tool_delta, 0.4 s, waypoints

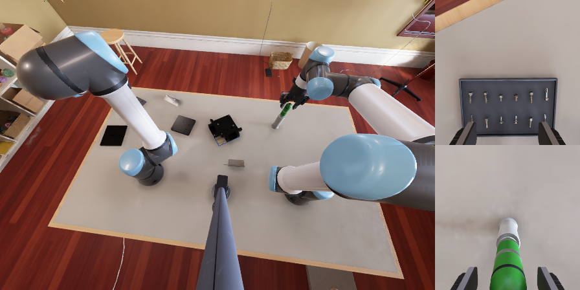R 391 630 531, 0 100 0, 99 0 -13, 58. L -614 746 706, 0 100 1, 51 -1 86, 60. Camera 842, 0 91 42, 100 0 0

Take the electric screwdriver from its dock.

R501501529500500500500
